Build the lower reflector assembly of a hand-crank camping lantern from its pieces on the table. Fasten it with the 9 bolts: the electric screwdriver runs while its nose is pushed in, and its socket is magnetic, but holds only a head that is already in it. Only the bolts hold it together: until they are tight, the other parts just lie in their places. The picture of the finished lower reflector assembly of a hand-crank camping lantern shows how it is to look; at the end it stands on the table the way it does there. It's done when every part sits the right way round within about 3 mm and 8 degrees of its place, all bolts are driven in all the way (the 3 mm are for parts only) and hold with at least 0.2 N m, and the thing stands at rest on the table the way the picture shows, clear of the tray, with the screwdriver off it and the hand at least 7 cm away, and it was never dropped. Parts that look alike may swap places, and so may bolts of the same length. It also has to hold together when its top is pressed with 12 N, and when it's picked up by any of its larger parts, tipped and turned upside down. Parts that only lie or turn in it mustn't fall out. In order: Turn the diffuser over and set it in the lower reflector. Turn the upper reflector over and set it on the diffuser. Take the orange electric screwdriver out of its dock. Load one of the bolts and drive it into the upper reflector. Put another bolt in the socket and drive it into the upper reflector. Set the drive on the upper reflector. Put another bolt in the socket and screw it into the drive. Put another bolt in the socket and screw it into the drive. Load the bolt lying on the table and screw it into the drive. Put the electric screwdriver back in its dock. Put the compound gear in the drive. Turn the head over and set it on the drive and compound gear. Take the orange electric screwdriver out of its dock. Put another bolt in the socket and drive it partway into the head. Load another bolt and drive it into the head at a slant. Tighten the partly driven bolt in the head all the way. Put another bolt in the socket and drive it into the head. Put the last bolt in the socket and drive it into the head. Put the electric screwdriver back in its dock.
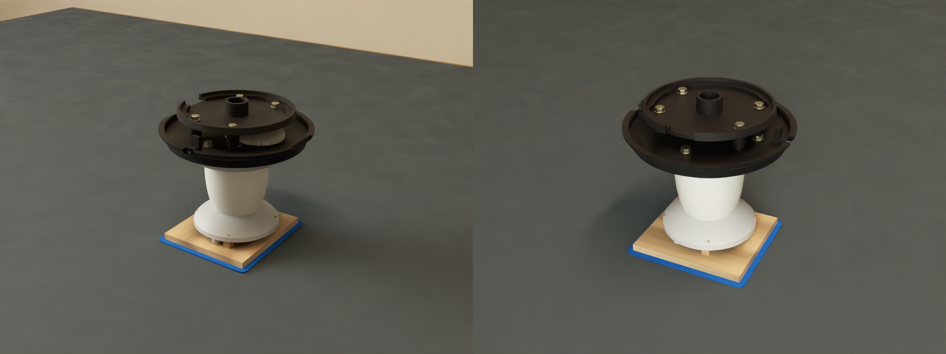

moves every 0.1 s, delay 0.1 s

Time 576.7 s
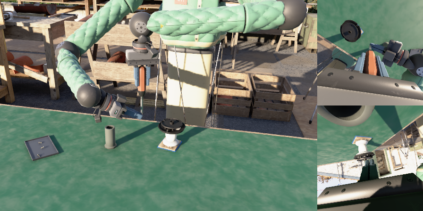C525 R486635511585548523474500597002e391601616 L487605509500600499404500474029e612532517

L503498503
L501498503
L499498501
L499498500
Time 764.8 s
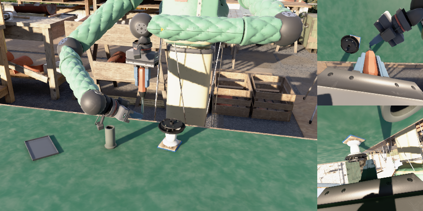C525 R486635511572548550443500582000e399593600 L486606510500600500407500538029e613547520

hold
hold
hold
hold
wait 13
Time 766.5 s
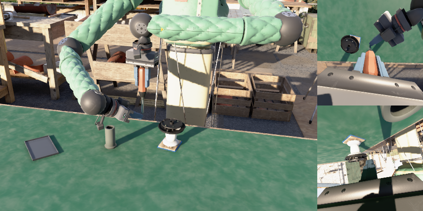C525 R486635511572548550443500582000e399593600 L486606510500600500407500538029e613547520

hold
hold
hold
hold
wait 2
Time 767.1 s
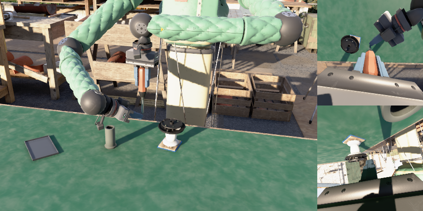C525 R486635511572548550443500582000e399593600 L486606510500600500407500538029e613547520

hold
hold
hold
hold
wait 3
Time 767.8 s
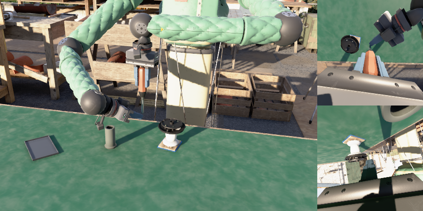C525 R486635511572548550443500582000e399593600 L486606510500600500407500538029e613547520

hold
hold
hold
R501498501500500500514
R501498501500500500512
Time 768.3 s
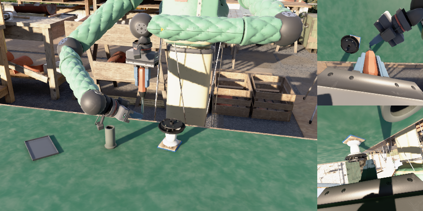C525 R486635511572548550443500582000e399593600 L486606510500600500407500538029e613547520

hold
hold
R500499501 L501497501
R498499499 L501494501
